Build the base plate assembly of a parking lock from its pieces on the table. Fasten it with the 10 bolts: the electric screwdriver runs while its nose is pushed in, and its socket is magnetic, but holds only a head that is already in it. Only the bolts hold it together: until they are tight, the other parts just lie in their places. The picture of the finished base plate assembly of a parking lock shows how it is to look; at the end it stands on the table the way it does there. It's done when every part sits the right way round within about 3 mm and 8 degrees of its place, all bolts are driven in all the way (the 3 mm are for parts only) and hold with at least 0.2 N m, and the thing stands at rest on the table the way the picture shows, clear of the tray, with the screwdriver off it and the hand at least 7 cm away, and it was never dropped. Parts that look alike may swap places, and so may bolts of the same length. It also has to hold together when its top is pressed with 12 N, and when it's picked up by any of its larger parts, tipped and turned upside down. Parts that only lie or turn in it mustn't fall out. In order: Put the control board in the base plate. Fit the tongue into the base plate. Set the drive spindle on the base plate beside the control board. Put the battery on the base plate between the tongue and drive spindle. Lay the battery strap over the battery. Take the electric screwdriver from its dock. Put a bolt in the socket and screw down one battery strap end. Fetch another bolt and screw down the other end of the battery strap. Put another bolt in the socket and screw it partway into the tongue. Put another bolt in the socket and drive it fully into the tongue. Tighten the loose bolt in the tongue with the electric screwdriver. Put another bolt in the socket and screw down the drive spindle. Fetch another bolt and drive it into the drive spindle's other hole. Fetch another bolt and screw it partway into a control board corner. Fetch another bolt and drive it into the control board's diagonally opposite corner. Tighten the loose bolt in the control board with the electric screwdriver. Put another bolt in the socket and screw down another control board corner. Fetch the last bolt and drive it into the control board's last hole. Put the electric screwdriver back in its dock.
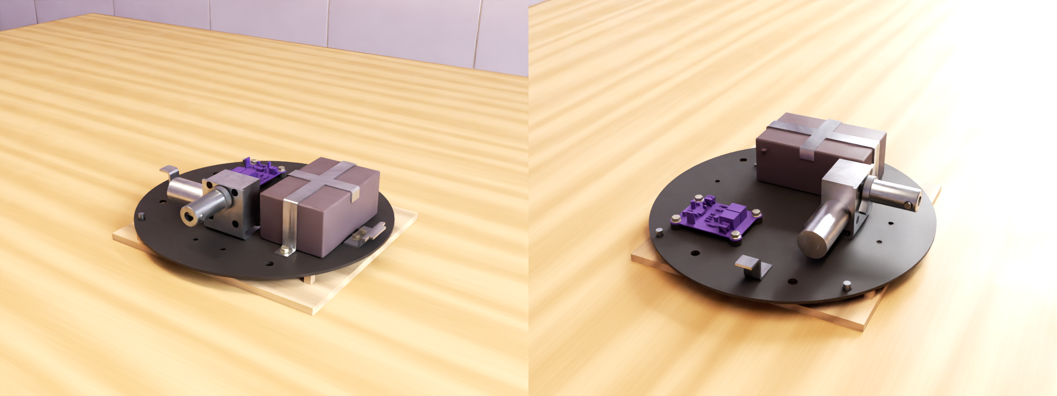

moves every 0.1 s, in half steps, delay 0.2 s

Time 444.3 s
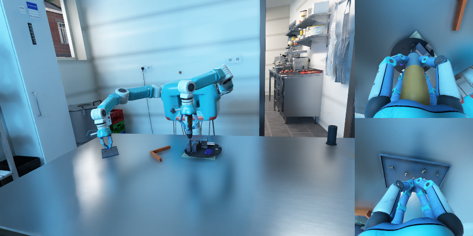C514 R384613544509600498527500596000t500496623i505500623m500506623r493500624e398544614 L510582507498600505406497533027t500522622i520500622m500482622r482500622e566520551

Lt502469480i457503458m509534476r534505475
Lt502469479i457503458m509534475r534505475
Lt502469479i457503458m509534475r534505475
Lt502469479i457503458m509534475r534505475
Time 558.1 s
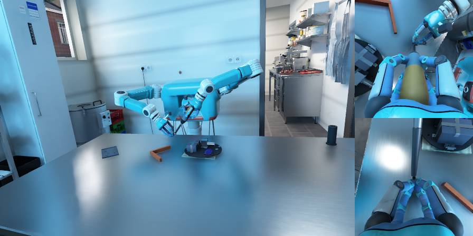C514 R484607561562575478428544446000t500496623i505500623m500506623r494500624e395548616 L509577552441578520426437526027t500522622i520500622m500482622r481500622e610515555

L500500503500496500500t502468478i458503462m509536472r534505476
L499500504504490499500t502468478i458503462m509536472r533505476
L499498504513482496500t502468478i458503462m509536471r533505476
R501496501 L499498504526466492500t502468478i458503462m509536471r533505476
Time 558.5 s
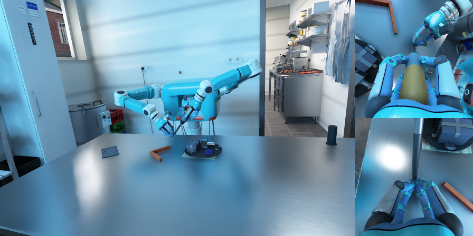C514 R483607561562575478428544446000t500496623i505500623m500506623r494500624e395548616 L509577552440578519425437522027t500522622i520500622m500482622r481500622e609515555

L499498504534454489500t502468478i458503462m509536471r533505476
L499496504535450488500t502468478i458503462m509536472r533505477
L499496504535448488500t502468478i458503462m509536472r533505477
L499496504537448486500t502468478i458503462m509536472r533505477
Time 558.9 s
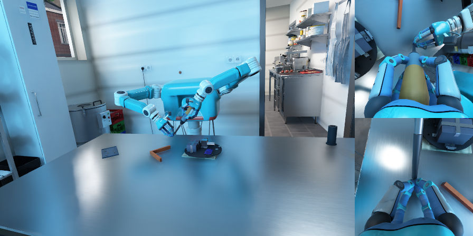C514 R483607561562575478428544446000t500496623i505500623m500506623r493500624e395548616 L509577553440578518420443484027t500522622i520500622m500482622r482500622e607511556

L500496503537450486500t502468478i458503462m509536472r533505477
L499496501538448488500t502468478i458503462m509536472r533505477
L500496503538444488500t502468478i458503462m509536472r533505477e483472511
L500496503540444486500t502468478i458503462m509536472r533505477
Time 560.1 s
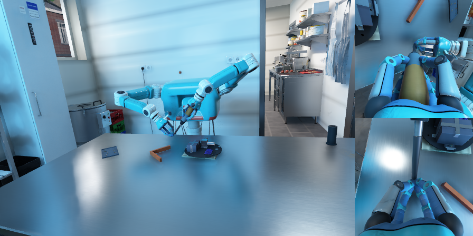C514 R484607561562575478428544446000t500496623i505500623m500506623r494500624e396548616 L508578553441579518423452459027t500522622i520500622m500482622r482500622e606509556

L501496501460554514500t502468478i458503462m509536472r533505477
L501496501460556514500t502468478i458503462m509536472r533505477
L503498500467546512500t502468478i458503462m509536472r533505477
L501496501482524507500t502468478i458503462m509536472r533505477
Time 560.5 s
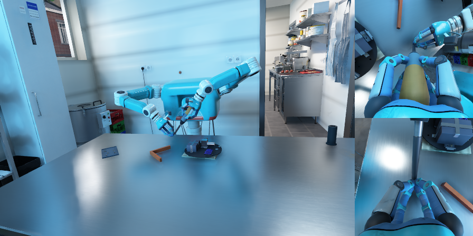C514 R484606561562575478428544446000t500496623i505500623m500506623r494500624e396548616 L509578552441578519422439509027t500522622i520500622m500482622r481500622e608514555

Lt502468478i458503462m509536472r533505477
Lt502468478i458503462m509536472r533505477
Lt502468478i458503462m509536472r533505477
Lt502468478i458503462m509536472r533505477
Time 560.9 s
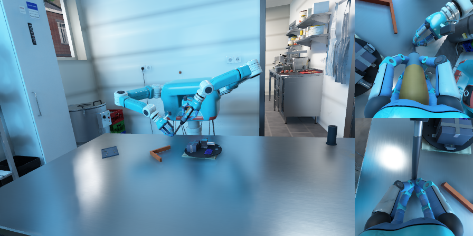C514 R484607561562575478428544446000t500496623i505500623m500506623r494500624e396548616 L509578552441578519425438522027t500522622i520500622m500482622r481500622e609516554

Rt500516489i477500483m500476483r524500482 Lt502468478i458503462m509536472r533505477
R500496503t500515491i480500486m500479486r522500485 Lt502468478i458503462m509536472r533505477
R497496503t500513492i481500487m500480487r520500487 Lt502468478i458503462m509536472r533505477
R497498503i482500488m500482488r519500488 Lt502468478i458503462m509536472r533505477
R497500503t500512493i483500489m500482489r518500489 Lt502468478i458503462m509536472r533505477
R494502503i484500490m500483490r517500489 Lt502468478i458503462m509536472r533505477
R493504504t500511493 Lt502468478i458503462m509536472r533505477
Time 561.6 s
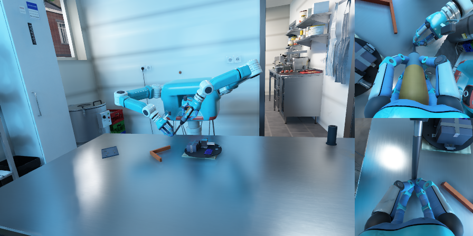C514 R483607561562575478428544446000t500496623i505500623m500506624r493500624e395548617 L508578552441578519425438522027t500522622i520500622m500482622r481500622e609516554

R496502504i485500490m500484490r517500490 Lt502468478i458503462m509536472r533505477
R500500503t500510494r517500490 Lt502468478i458503462m509536472r533505477
R501498501r516500490 L501496501t502468478i458503462m509536472r533505477
Ri486500491 Lt502468478i458503462m509536472r533505477
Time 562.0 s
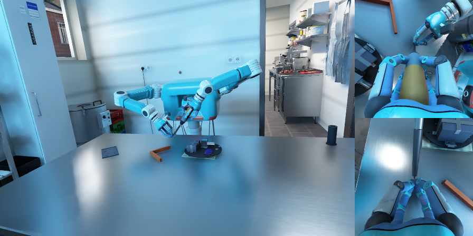C514 R482608562562575478428544446000t500496623i505500623m500507624r493500624e395549617 L509578552441578519425438522027t500522622i520500622m500482622r481500622e609516554

Lt502468478i458503462m509536472r533505477
Rt500511493i484500490m500483489r518500489 Lt502468478i458503462m509536472r533505477
R496502504t500514491i481500487m500479486r521500486 Lt502468478i458503462m509536472r533505477
R489510506i480500486r522500485 Lt502468478i458503462m509536472r533505477
R480512508 Lt502468478i458503462m509536472r533505477
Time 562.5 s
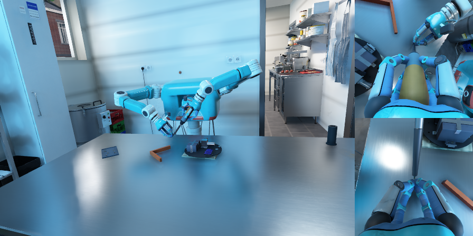C514 R481609562562575478428544446000t500496623i505500623m500507624r493500624e394549618 L509578552441578519425438522027t500522622i520500622m500482622r481500622e609516554

R474508511 Lt502468478i458503462m509536472r533505477
R473502512 Lt502468478i458503462m509536472r533505477
R473500512 Lt502468478i458503462m509536472r533505477
R483498508 Lt502468478i458503462m509536472r533505477
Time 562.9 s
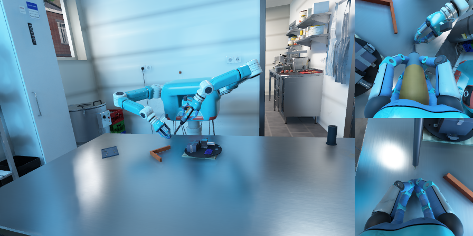C514 R476610564562575478428544446000t500496623i505500623m500507624r493500624e391550621 L509578552441578519425438522027t500522622i520500622m500482622r481500622e609516554

Lt502468478i458503462m509536472r533505477
Lt502468478i458503462m509536472r533505477
R501498501 Lt502468478i458503462m509536472r533505477
Lt502468478i458503462m509536472r533505477
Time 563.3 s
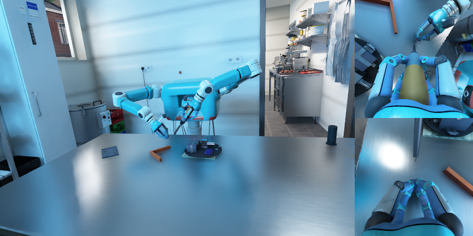C514 R474611565562575478428544446000t500496623i505500623m500507624r493500624e390550623 L509578552441578519425438522027t500522622i520500622m500482622r481500622e609516554

Lt502468478i458503462m509536472r533505477
Lt502468478i458503462m509536472r533505477
Lt502468478i458503462m509536472r533505477
Lt502468478i458503462m509536472r533505477
Lt502468478i458503462m509536472r533505477
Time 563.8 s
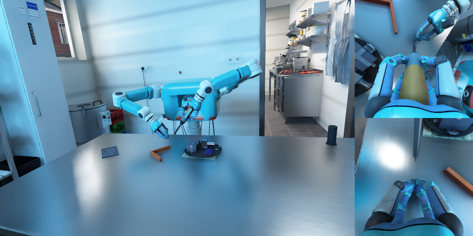C514 R474611564562575478428544446000t500496623i505500623m500507624r493500624e390550623 L509578552441578519425438522027t500522622i520500622m500482622r481500622e609516554

Lt502468478i458503462m509536472r533505477
Lt502468478i458503462m509536472r533505477
Lt502468478i458503462m509536472r533505477
Lt502468478i458503462m509536472r533505477
Lt502468478i458503462m509536472r533505477
Lt502468478i458503462m509536472r533505477
Lt502468478i458503462m509536472r533505477
Lt502468478i458503462m509536472r533505477
Lt502468478i458503462m509536472r533505477
Lt502468478i458503462m509536472r533505477
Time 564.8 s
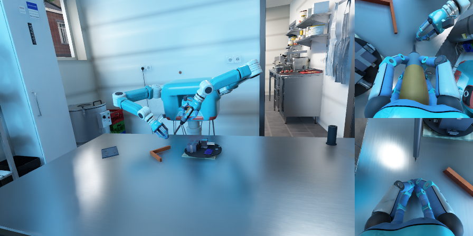C514 R474611564562575478428544446000t500496623i505500623m500507624r493500624e390550623 L509578552441578519425438522027t500522622i520500622m500482622r481500622e609516554

Lt502468478i458503462m509536472r533505477
Lt502468478i458503462m509536472r533505477
Lt502468478i458503462m509536472r533505477
Lt502468478i458503462m509536472r533505477
Lt502468478i458503462m509536472r533505477
Lt502468478i458503462m509536472r533505477
Lt502468478i458503462m509536472r533505477
R497496503t500513492i481500487r521500486 L503492500t502468478i458503462m509536472r533505477
R483490505503504500500t500506495i489500492m500488491r513500491 L507480496500500497500t502468478i458503462m509536472r533505477
R465486504511514500500t500495499i502500498m500500497r500500497 L509468489497502491500t502468478i458503461m509536471r533505477
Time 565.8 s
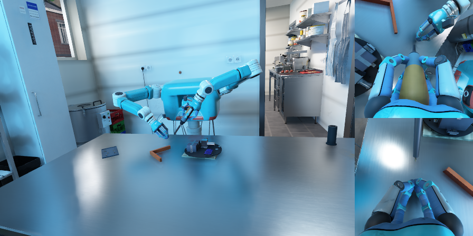C514 R474611564562575478428544446000t500496623i505500623m500507624r493500624e390550623 L509578552441578519425438522027t500522622i520500622m500482622r481500622e609516554

R442488495525534500500t500490500i510500500m500508499r493500499e487472521 L500456472492502480500t502468478i458503461m509536471r533505477
R424492488538552502500t500490501m500507500r493500500 L489450455486502466500t502468478i458503462m509536472r533505477
R410494485547562502500t500493501 L479452439483502455500t502468478i458503462m509536472r533505477
R404498485551568501500m500503501 L477464430482502447500t502468478i458503462m509536472r533505477
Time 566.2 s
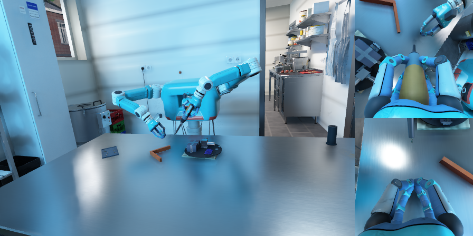C514 R462609563557579478418551473010t500488623i511500622m500512622r489500623e387545628 L509570545453587515417451526027t500522622i520500622m500482622r481500622e603509555

R404494482549572502500 L478478426479502445500t502468478i458503461m509536471r533505477
R403490481545574503500 L482494431479502447500t502468478i458503461m509536471r533505477e371492514
R405490481542574503500e503470500 L488516450485502462500t502468478i458503462m509536472r533505477
R407492482541576505500 L495532469490502476500t502468478i458503462m509536472r533505477e441518502
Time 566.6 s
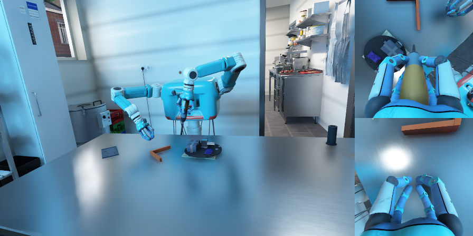C514 R443608559546587481418550530016t500485623i514500623m500514623r486500623e386540631 L506566531487599504406486532027t500522622i520500622m500482622r481500622e576504556

R408490481538578507500e509474492 L503538486t502468478i458503462m509536472r533505478
R407496485537580506500 L509538497499500496500t502468478i458503462m509536472r533505478
R407488482532580507500 L506520500t502468478i458503461m509536471r533505477
R407494488530580510500 L504516504t502468478i458503462m509536472r533505477
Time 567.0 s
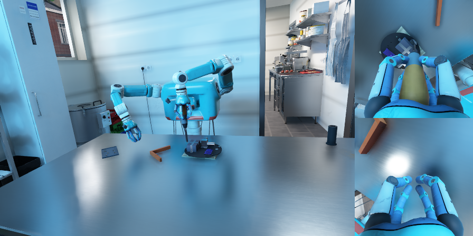C514 R422608554533593486451530582016t500485623i515500623m500514623r485500623e387534629 L505574525502600499406502533027t500522622i520500622m500482622r481500622e569507556

R405494483525582512500 L501506501t502468478i458503462m509536472r533505477
R404496482524584510500 Lt502468478i458503462m509536472r533505477
R405498483521584513500 L500494503t502468478i458503462m509536472r533505477
R411500484518580513500 Lt502468478i458503461m509536471r533505477
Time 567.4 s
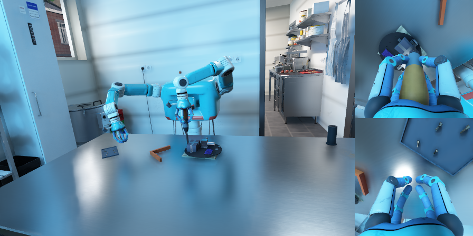C514 R398607550518598491517506598016t500485623i515500623m500514623r485500623e390534625 L506577525503600499406503533027t500522622i520500622m500482622r481500622e569509555

R428506484514566511500 Lt502468478i458503461m509536471r533505477
R448514487511548509500 Lt502468478i458503462m509536472r533505477
R472520494506526506500 Lt502468478i458503462m509536472r533505477
R490518501503510503500 Lt502468478i458503462m509536472r533505477
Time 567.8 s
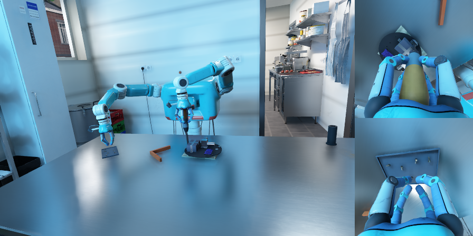C514 R381609546507600497562498578016t500485623i515500623m500514623r485500623e396538616 L506577525503600499406503533027t500522622i520500622m500482622r481500622e569509555

R497510503 Lt502468478i458503462m509536472r533505477
Lt502468478i458503462m509536472r533505477
Lt502468478i458503461m509536471r533505477
Lt502468478i458503461m509536471r533505477
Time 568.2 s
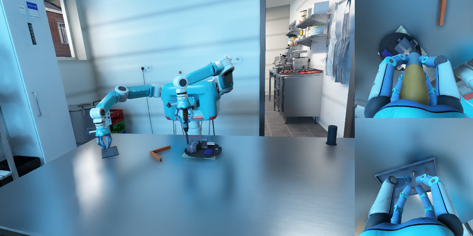C514 R379612546505600499566497575016t500485623i515500623m500514623r485500623e397540615 L506577525503600499406503533027t500522622i520500622m500482622r481500622e569509555

Lt502468478i458503462m509536472r533505477
Lt502468478i458503462m509536472r533505477
Lt502468478i458503462m509536472r533505477
Lt502468478i458503462m509536472r533505477
Lt502468478i458503462m509536472r533505477
Lt502468478i458503461m509536471r533505477
Lt502468478i458503461m509536471r533505477
Lt502468478i458503462m509536472r533505477
Lt502468478i458503462m509536472r533505477
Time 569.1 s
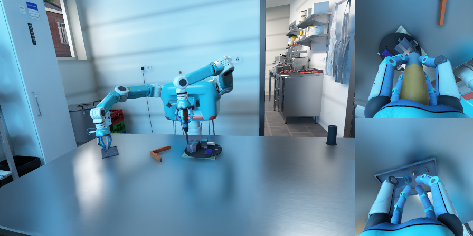C514 R379612546505600499566498575016t500485623i515500623m500514623r485500623e397540615 L506577525503600499406503533027t500522622i520500622m500482622r481500622e569509555

Lt502468478i458503462m509536472r533505477
Lt502468478i458503462m509536472r533505477
Lt502468478i458503461m509536471r533505477
Lt502468478i458503461m509536471r533505477
Lt502468478i458503462m509536472r533505477
Lt502468478i458503462m509536472r533505477
Lt502468478i458503462m509536472r533505477
Lt502468478i458503462m509536472r533505477
Lt502468478i458503461m509536471r533505477
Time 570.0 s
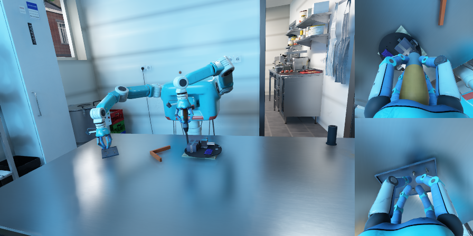C514 R379612546505600499566498575016t500485623i515500623m500514623r485500623e397540615 L506577525503600499406503533027t500522622i520500622m500482622r481500622e569509555

Lt502468478i458503461m509536471r533505477
Lt502468478i458503462m509536472r533505477
Lt502468478i458503462m509536472r533505477
Lt502468478i458503462m509536472r533505477
Lt502468478i458503462m509536472r533505477
Lt502468478i458503461m509536472r533505477
Lt502468478i458503461m509536472r533505477
Lt502468478i458504462m509536472r533505477
Lt502468478i458504462m509536472r533505477
Lt502468478i458504462m509536472r533505477
Lt502468478i458503461m509536472r533505477
Lt502468478i458503461m509536472r533505477
Lt502468478i458504462m509536472r533505477
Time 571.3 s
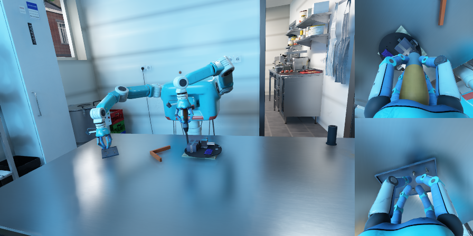C514 R379612546505600499566498575016t500485623i515500623m500514623r485500623e397540615 L506577525503600499406503533027t500522622i520500622m500482622r481500622e569509555

Lt502468478i458504462m509536472r533505477
Lt502468478i458504462m509536472r533505477
Lt502468478i458504461m509536472r533505477
Lt502468478i458504461m509536472r533505477
Lt502468478i458504462m509536472r533505477
Lt502468478i458504462m509536472r533505477
Lt502468478i458504462m509536472r533505477
Lt502468478i458504461m509536472r533505477
Lt502468478i458504461m509536472r533505477
Lt502468478i458504462m509536472r533505477
Lt502468478i458504462m509536472r533505477
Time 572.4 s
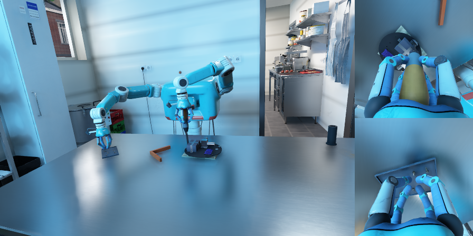C514 R379612546505600499566498575016t500485623i515500623m500514623r485500623e397540615 L506577525503600499406503533027t500522622i520500622m500482622r481500622e569509555

R501500501 L501496501t502468478i458504462m509536472r533505478
R501506501 L500500503t502468478i458504461m509536472r533505477
R501512501 L500500503t502468478i458504461m509536472r533505477
R500514503 L500500503t502468478i458504462m509536472r533505477
R500514506 L501498501t502468478i458504462m509536472r533505478
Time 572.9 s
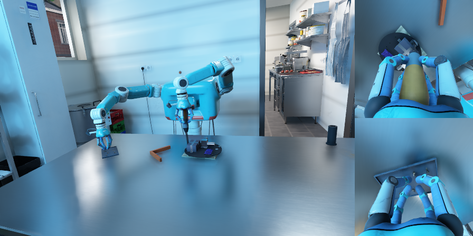C514 R380615546505600499566498575016t500485623i515500623m500514623r485500623e397541615 L506578525503600499406503533027t500522622i520500622m500482622r481500622e569509555

R501510504 L501498501t502468478i458504462m509536472r533505478
R500508503 L501498501t502468478i458504461m509536472r533505477
R500506500 L501498501t502468478i458504461m509536472r533505477
R500504500 L501500501t502468478i458504462m509536472r533505477
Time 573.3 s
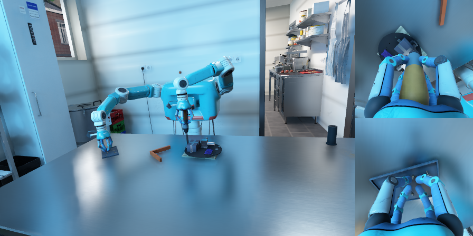C514 R379617546505600499566498575016t500485623i515500623m500514623r485500623e397543615 L506579525502600499406503533027t500522622i520500622m500482622r481500622e569509555

L500502503t502468478i458504462m509536472r533505478
Lt502468478i458504462m509536472r533505478
Lt502468478i458504462m509535472r533505478
Ri501500501 Lt502468478i458504462m509535472r533505477
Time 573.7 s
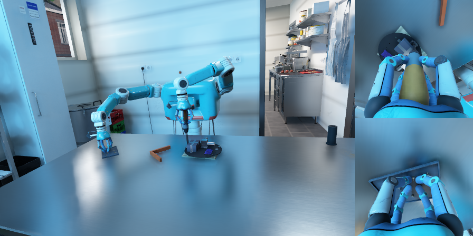C514 R379618546505600498566498575015t500485623i514500623m500514623r485500623e398544614 L506579525502600498406503533027t500522622i520500622m500482622r481500622e569509555

Lt502468478i458504462m509535472r533505477
Lt502468478i458504461m509535472r533505477
Lt502468478i458504461m509535472r533505477
Lt502468478i458504461m509535472r533505477
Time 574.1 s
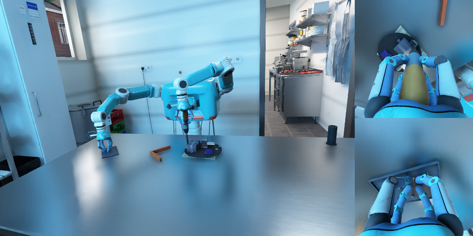C514 R379618546505600498566498575015t500486623i514500623m500514623r485500623e397544614 L506580525503600499406503533027t500522622i520500622m500482622r481500622e569510555

L501490501t502468478i458504461m509535472r533505477
L500486500t502468478i458504461m509535472r533505477
Ri502500501 L499484501t502468478i458504461m509535472r533505477
L500486503t502468478i458504461m509535472r533505477
Lt502468478i458504461m509535472r533505477
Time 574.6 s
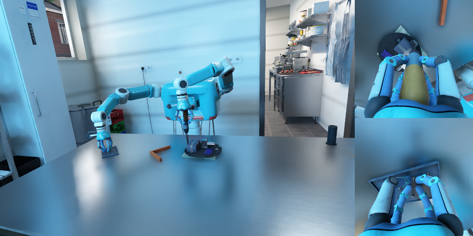C514 R379618546505600498566498575015t500485623i514500623m500514623r485500623e397544614 L506578525503600499406503533027t500522622i520500622m500482622r481500622e569509555

Lt502468478i458504461m509535472r533505477
Lt502468478i458504461m509535472r533505477
Lt502468478i458504461m509535472r533505477
Ri503500502 Lt502468478i458504461m509535472r533505477
Lt502468478i458504461m509535472r533505477
Lt502468478i458504461m509535472r533505477
Lt502468478i458504461m509535472r533505477
Lt502468478i458504461m509535472r533505477
Lt502468478i458504461m509535472r533505477
Lt502468478i458504461m509535472r533505477
Lt502468478i458504461m509535472r533505477
Lt502468478i458504461m509535472r533505477
Ri504500501 Lt502468478i458504461m509535472r533505477
Lt502468478i458504461m509535472r533505477
Lt502468478i458504461m509535472r533505477
Lt502468478i458504461m509535472r533505477
Lt502468478i458504461m509535472r533505477
Lt502468478i458504461m509535472r533505477
Lt502468478i458504461m509535472r533505477
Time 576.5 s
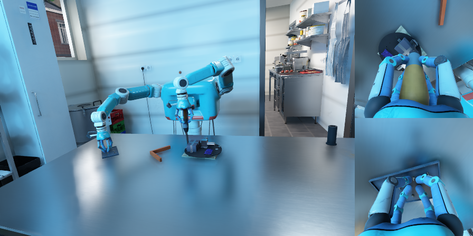C514 R379618546505600498566498575016t500485623i514500623m500514623r485500623e398544614 L506578525503600499406503533027t500522622i520500622m500482622r481500622e569509555

Ri504500502 Lt502468478i458504461m509535472r533505477
Lt502468478i458504461m509535472r533505477
Lt502468478i458504461m509535472r533505477
Lt502468478i458504461m509535472r533505477
R500500503 Lt502468478i458504461m509535472r533505477
Lt502468478i458504461m509535472r533505477
Lt502468478i458504461m509535472r533505477
Lt502468478i458504461m509535472r533505477
Lt502468478i458504461m509535472r533505477
Lt502468478i458504461m509535472r533505477
Lt502468478i458504461m509535472r533505477
Lt502468478i458504461m509535472r533505477
Ri503500503 Lt502468478i458504461m509535472r533505477
Lt502468478i458504461m509535472r533505477
Lt502468478i458504461m509535472r533505477
Ri504500502 Lt502468478i458504461m509535472r533505477
Lt502468478i458504461m509535472r533505477
L499496501t502468477i458504461m509535472r533505477
Ri505500501 Lt502468477i458504461m509535472r533505477
L499498501t502468478i458504461m509535472r533505477
L500498500t502468478i458504461m509535472r533505477
L500498500t502468478i458504461m509535472r533505477
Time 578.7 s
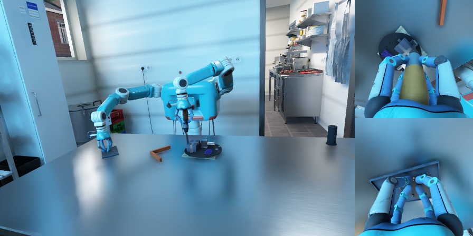C514 R379618546505600498566498575016t500485623i514500624m500514623r485500623e398544614 L506578525503600499406503533027t500522622i520500622m500482622r481500622e569509555

L501498501t502468477i458504461m509535472r533505477
Lt502468477i458504461m509535472r533505477
L503498503t502468478i458504461m509535472r533505477
L501500501t502468478i458504461m509535472r533505477
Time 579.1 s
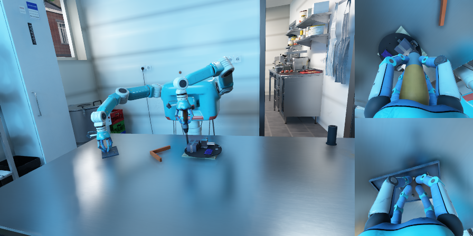C514 R379618546505600498566498575016t500485623i515500623m500514623r485500623e398544614 L506579525503600499406503533027t500522622i520500622m500482622r481500622e569509555

Lt502468478i458504461m509535472r533505477
L500500503t502468477i458504461m509535472r533505477
Lt502468477i458504461m509535472r533505477
Lt502468477i458504461m509535472r533505477
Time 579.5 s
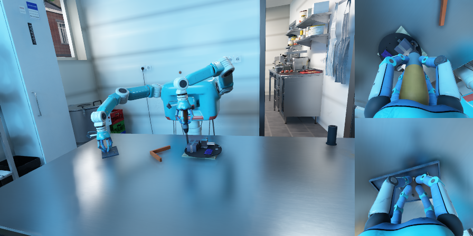C514 R379618546505600498566498575016t500485623i515500623m500514623r485500623e398544614 L506579525502600499406503533027t500522622i520500622m500482622r481500622e569509555

Lt502468477i458504461m509535472r533505477
L501500501t502468478i458504461m509535472r533505477
Lt502468478i458504461m509535472r533505477
L501496501t502468477i458504461m509535472r533505477
L500492503t502468477i458504461m509535472r533505477
L500490503t502468478i458504461m509535472r533505477
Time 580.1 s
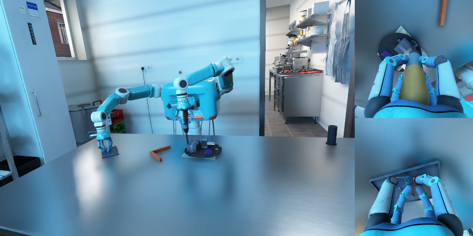C514 R379618546505600498566498575016t500485623i515500623m500514623r485500623e398544614 L506579525502600499406503533027t500522622i520500622m500482622r481500622e569509555

L499488501t502468478i458504461m509535472r533505477
L499488501t502468478i458504461m509535472r533505477
Lt502468478i458504461m509535472r533505477
Lt502468478i458504461m509535472r533505477
